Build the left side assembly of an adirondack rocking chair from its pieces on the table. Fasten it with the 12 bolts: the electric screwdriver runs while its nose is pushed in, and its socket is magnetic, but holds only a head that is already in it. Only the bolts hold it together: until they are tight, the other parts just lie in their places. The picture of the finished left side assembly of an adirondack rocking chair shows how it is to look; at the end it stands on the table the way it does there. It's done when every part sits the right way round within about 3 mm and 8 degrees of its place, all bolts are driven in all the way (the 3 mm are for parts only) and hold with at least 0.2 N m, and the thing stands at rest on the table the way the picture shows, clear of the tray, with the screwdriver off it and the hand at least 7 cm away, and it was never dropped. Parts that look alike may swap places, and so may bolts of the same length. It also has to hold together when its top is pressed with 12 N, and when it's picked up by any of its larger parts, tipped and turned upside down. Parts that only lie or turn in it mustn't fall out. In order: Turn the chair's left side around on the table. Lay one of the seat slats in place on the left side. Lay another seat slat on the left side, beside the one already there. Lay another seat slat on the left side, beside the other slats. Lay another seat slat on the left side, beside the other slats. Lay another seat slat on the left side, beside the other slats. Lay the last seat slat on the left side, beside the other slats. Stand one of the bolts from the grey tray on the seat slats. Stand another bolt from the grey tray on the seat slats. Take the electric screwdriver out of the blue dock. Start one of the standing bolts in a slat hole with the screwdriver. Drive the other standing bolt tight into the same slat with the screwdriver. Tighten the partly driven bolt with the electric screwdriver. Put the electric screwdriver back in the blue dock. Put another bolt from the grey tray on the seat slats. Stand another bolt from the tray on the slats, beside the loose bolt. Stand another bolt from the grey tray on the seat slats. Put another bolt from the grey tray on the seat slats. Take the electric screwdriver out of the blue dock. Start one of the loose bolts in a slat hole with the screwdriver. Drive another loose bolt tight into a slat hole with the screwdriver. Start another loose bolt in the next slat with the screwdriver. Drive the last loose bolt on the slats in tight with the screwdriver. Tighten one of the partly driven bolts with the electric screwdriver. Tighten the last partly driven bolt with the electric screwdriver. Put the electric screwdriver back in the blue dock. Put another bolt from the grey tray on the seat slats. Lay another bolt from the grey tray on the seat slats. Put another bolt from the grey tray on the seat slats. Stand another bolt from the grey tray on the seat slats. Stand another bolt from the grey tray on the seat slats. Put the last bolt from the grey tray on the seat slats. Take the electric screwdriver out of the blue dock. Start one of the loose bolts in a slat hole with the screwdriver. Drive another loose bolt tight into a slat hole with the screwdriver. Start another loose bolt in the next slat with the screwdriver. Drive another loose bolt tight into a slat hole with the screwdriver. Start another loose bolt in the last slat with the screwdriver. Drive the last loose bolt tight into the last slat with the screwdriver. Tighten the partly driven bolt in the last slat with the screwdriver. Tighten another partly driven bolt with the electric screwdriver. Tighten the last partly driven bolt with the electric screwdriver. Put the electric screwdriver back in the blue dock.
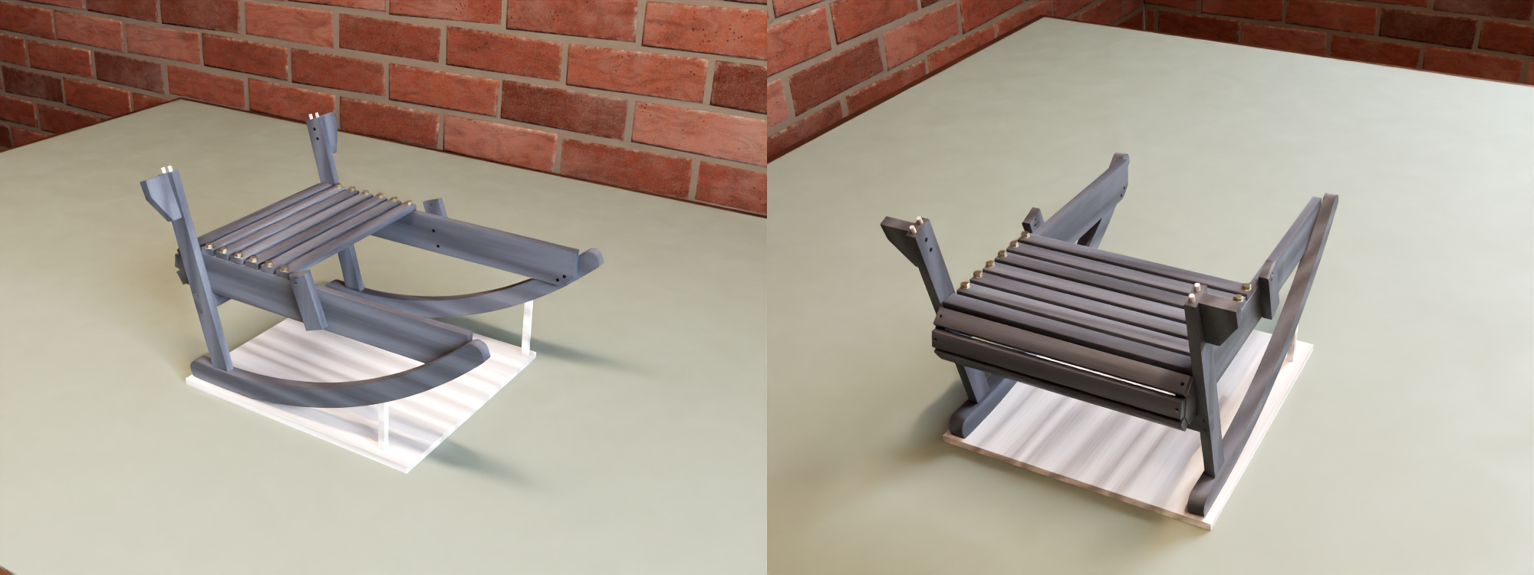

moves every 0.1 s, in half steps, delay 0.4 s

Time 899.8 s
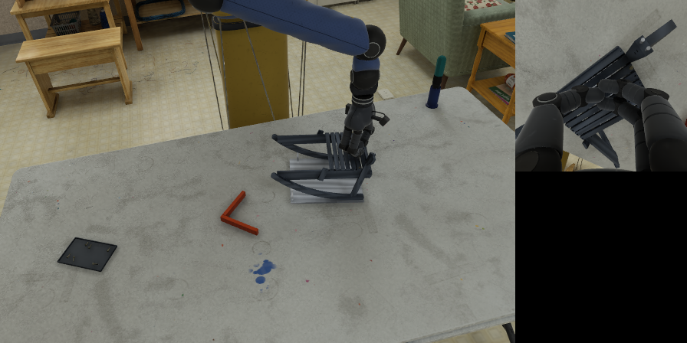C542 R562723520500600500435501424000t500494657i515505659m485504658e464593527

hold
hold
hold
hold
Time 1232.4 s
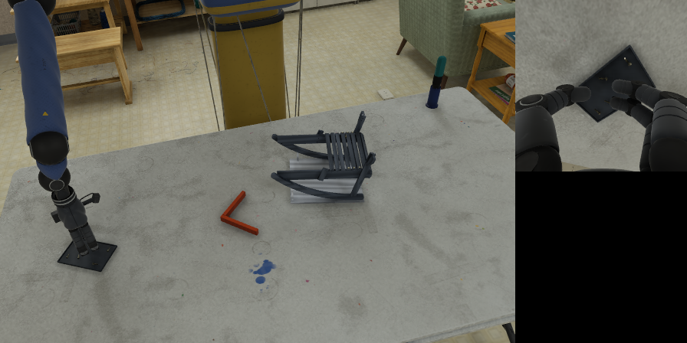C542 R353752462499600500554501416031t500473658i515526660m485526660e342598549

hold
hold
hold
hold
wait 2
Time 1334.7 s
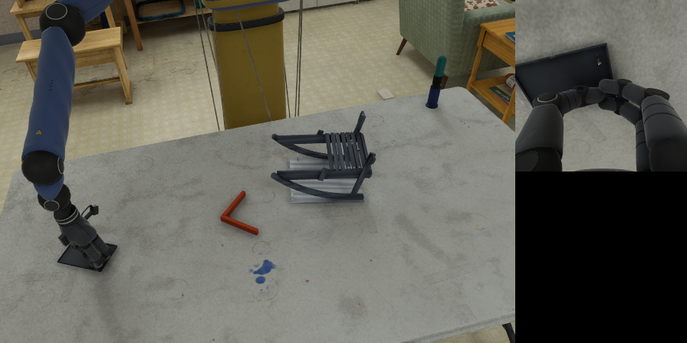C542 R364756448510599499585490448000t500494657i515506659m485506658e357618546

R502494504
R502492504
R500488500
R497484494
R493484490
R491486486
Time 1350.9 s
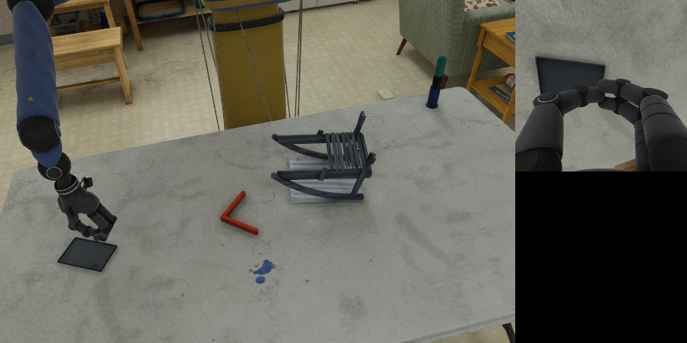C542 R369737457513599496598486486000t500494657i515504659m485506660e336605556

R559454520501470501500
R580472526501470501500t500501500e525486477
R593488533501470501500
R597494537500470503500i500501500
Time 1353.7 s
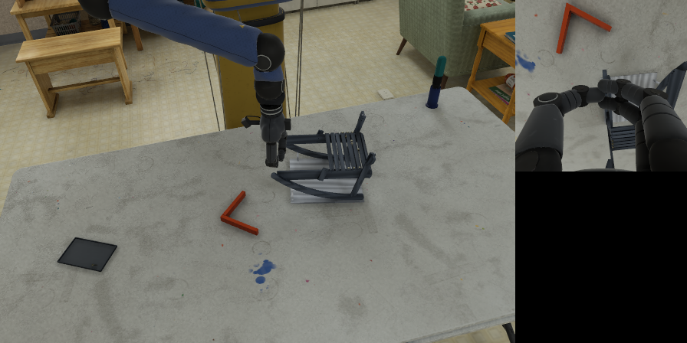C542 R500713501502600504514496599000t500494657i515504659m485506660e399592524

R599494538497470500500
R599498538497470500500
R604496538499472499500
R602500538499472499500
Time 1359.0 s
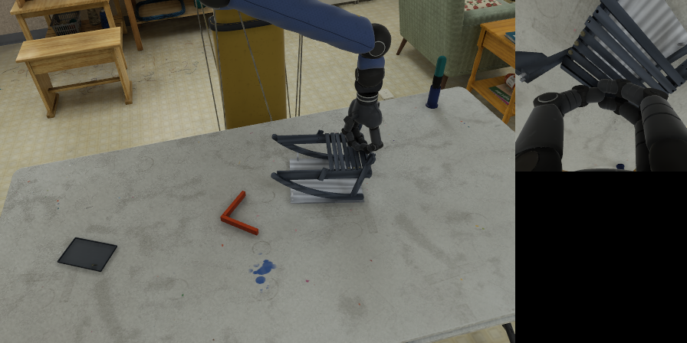C542 R565724523501600499442501581000t500494657i515504659m485506660e467591528

hold
R500500503
hold
hold
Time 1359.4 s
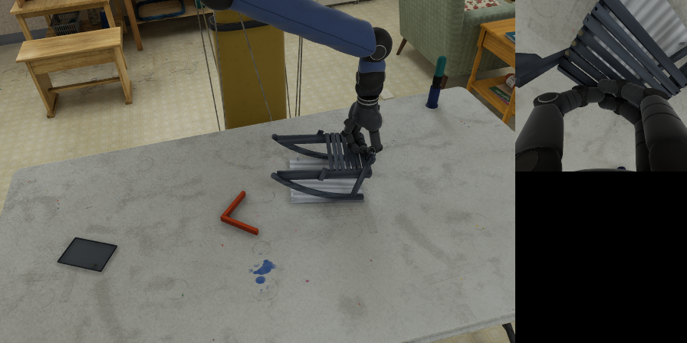C542 R565726523499600499443500582000t500494657i515504659m485506660e469593529

hold
hold
hold
hold
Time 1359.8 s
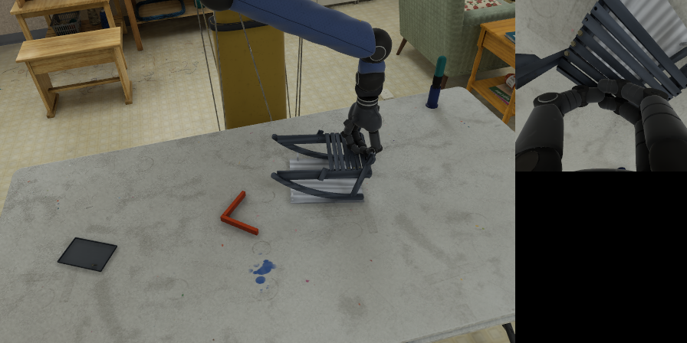C542 R565727523499600499442500582000t500494657i515504659m485506660e469593529

Rt500501500i500501500m500499499
Rt500499500
hold
Rm500499500
Rt500498500i500503500m500501500
Rt500495501i500506501m500505500
Rt500493501i500508501m500507500
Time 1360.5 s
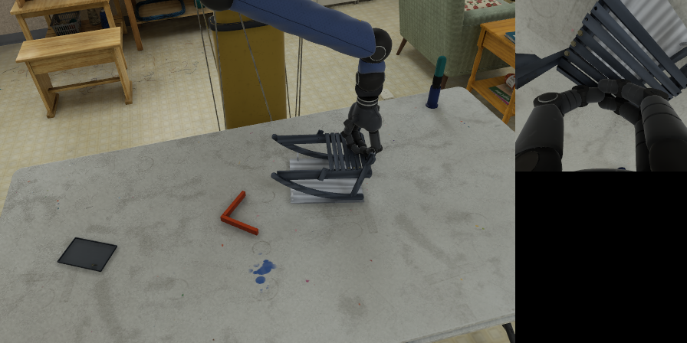C542 R565727523499600499442500582000t500494658i515504659m485506660e469593529

Rt500494501
hold
hold
hold
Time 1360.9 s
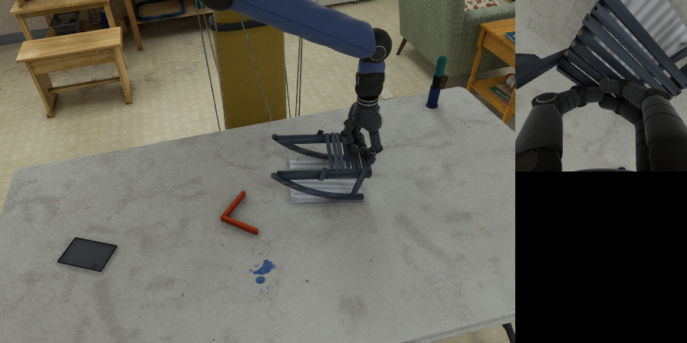C542 R565727523499600499442500582000t500491658i515507659m485507660e469593529

hold
hold
hold
R501496501
R500492503t500496500i500504500m500504500
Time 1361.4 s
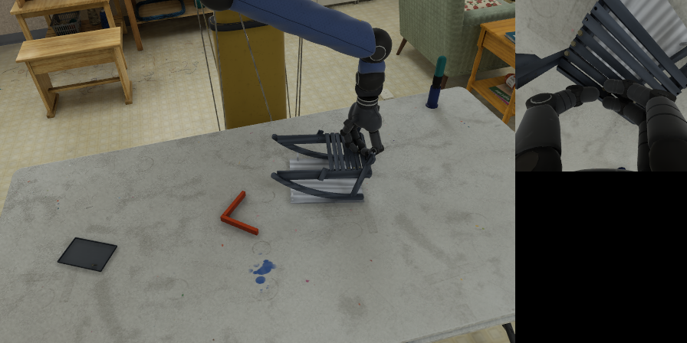C542 R565727523499600499442500582005t500485659i515513660m485513660e469593529

R500486503t500492500i500508500m500508500
R500480503m500508500
R501476501
R503476503t500498500
R502480504
R502486504
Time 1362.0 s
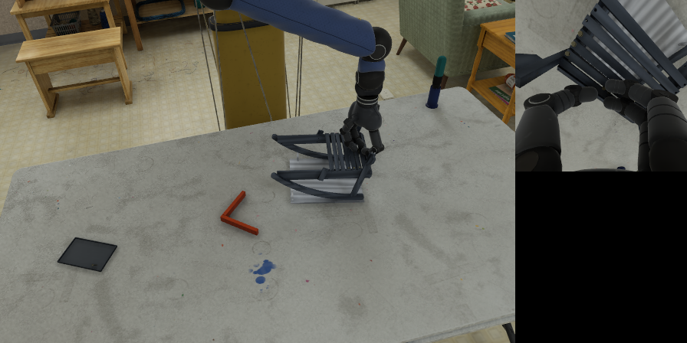C542 R565726523499600499442500582012t500482659i515517660m485516660e468592529

R501492501
R501496501
hold
hold
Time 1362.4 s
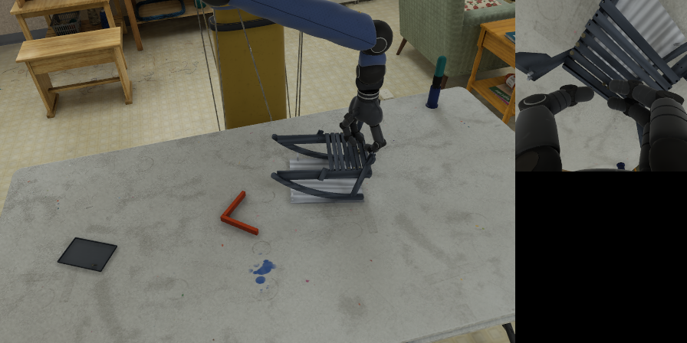C542 R565721523500600499443501582022t500477659i515521660m485522660e468589528

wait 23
R500496503
R494490500
R484482496499502499500
R471472489
R457460484500504500500
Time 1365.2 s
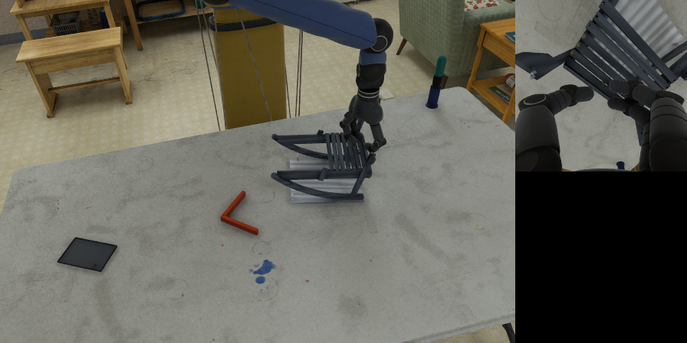C542 R565720523499600499442500582022t500477659i515521660m485522660e468589528

R446446479501508499500
R437438476501508499500
R431434471500508500500
R430436469500508500500t500496500i500504500m500504500e425456487
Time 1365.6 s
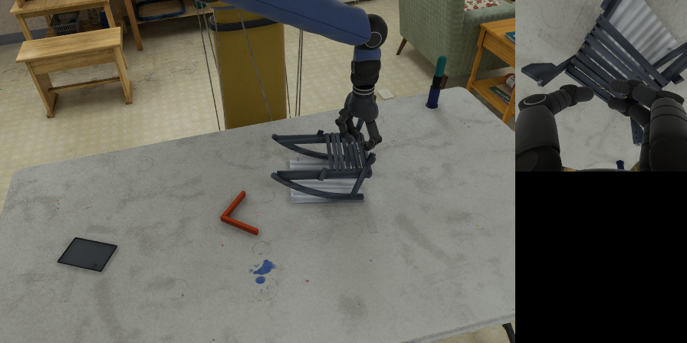C542 R560716521500600498443501582022t500477659i515521660m485522660e463587527

R426444468501508499500
R420452468501508499500
R416464467500508500500
R416476467500508500500
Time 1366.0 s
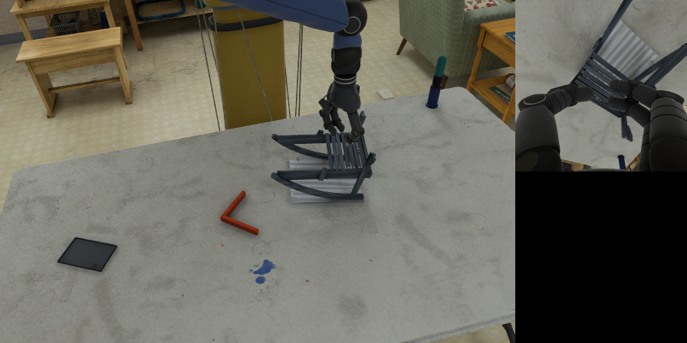C542 R546703515501600498449502586022t500477659i515521660m485522660e447579523

R409488466500510500500e412490500
R404496464499510499500
R401498465499508499500
R400500466500508500500
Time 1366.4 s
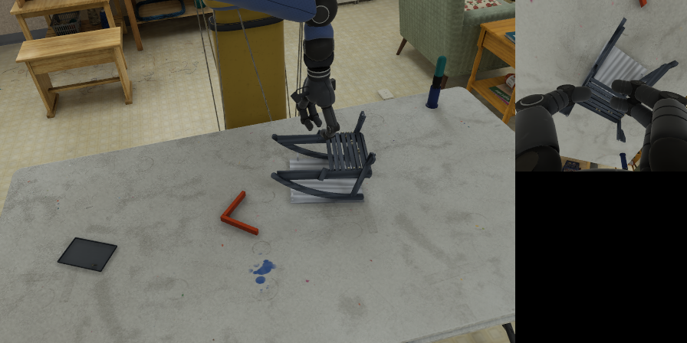C542 R530694509503600498453503588029t500473659i515525660m485525660e427571521

R403494460500508500500e413496514
R403496460499508499500
R406496463499508499500
R407494462499510499500e423496521
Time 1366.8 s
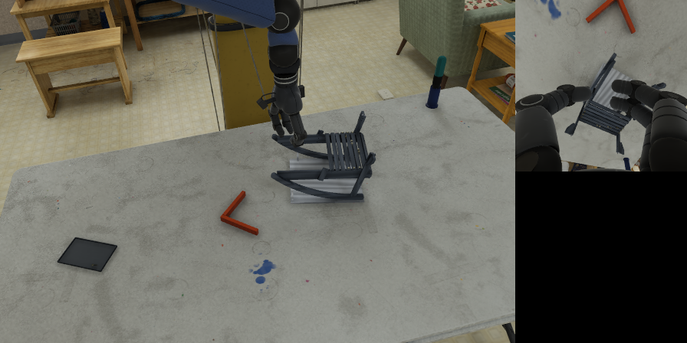C542 R506693500504600497460504592030t500473659i515525660m485526660e407570522

R407498464500510500500
R406496463500508500500
R404496462499508499500
R406496463499508499500e433498527
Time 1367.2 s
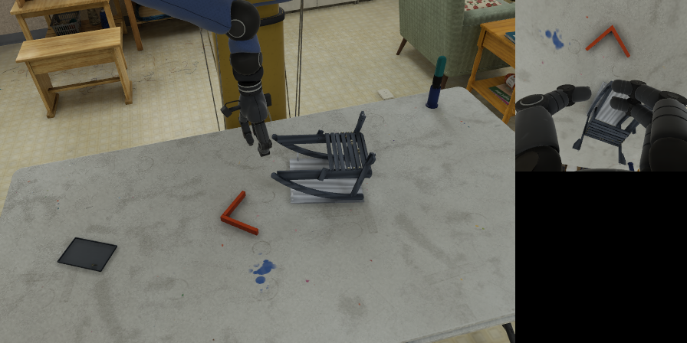C542 R484693491505600496466505594030t500473659i515525660m485526660e387569526

R404498462499508499500
R404498459499508499500
R404498464499510499500
R407496470499510499500e447500527
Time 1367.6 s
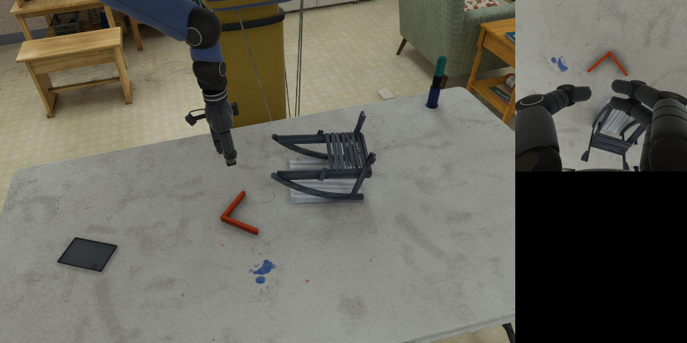C542 R466693484506600496472506596030t500473659i515525660m485526660e370568532

R407496467497508500500
R408496463497508500500
R404500462499508499500
R406494460499508499500
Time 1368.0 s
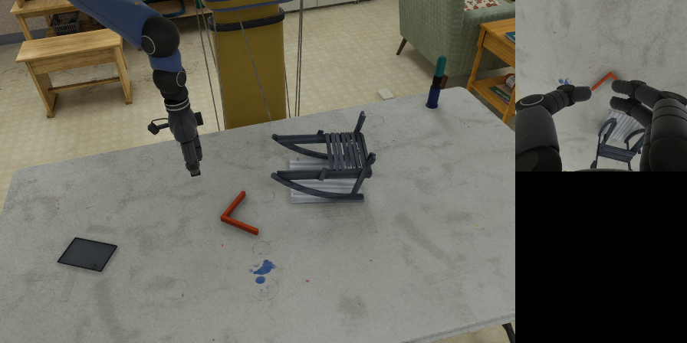C542 R441693474507600495479507598030t500473659i515525660m485526660e356568539

R404496462499510499500e469500521
R406500463497510500500
R416510467497508500500
R423526471497508500500
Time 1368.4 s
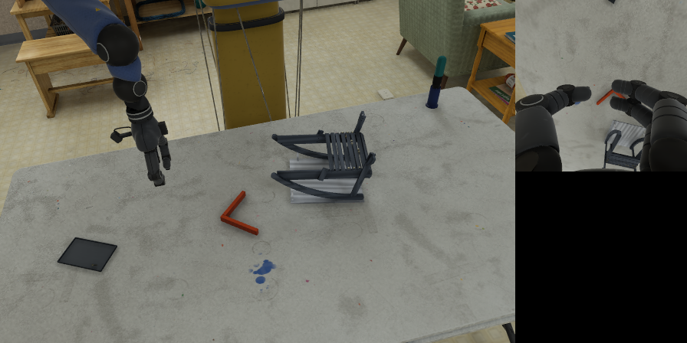C542 R420693466508599493485508599030t500473659i515525660m485526660e346568545

R431544474497508500500
R437560479497510500500
R444574483497510500500
R449584484497508500500
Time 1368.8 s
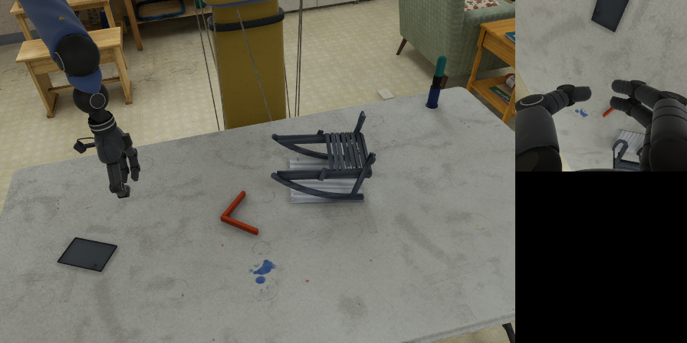C542 R400695458508599492492509599030t500473659i515525660m485526660e339569550

R451590484496508499500e514550491
R454588484496508499500
R454588484496508499500
R457586484496510499500
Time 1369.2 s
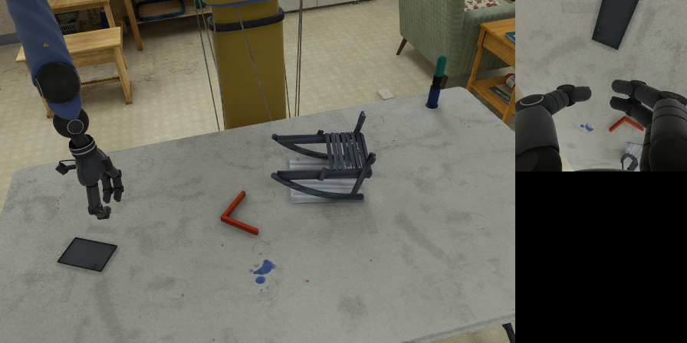C542 R386710453508599491499509600030t500473659i515525660m485526660e338576551

R459586486497510500500
R463578487497508500500
R469566490497506500500
R476552494497506500500
